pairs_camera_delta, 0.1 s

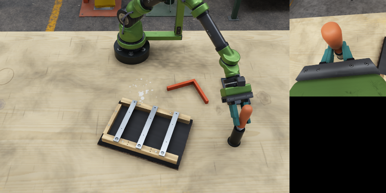R 335 85 1045, 18 98 -4, -97 18 -14, 29. Camera 983, 0 -64 -77

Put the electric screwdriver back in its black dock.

position x=+0 y=+3 z=+3 rotation rx=-0.1 ry=+0.0 rz=+0.0 grip=-29
